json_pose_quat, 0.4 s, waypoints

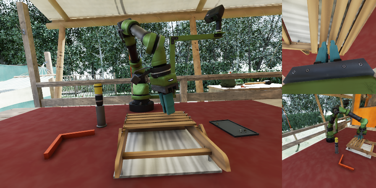R 421 113 113, -9 19 -98, -92 -40 0, 12. Camera 864 39 243, -99 -4 -16, -4 100 -5
{"arm": {"position": [0.421, 0.113, 0.113], "rotation": [0.058, -0.831, 0.545, 0.091], "gripper": 0.012}}

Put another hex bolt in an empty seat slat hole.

{"arm": {"position": [0.392, 0.247, 0.102], "rotation": [-0.023, -0.903, 0.426, -0.052]}}
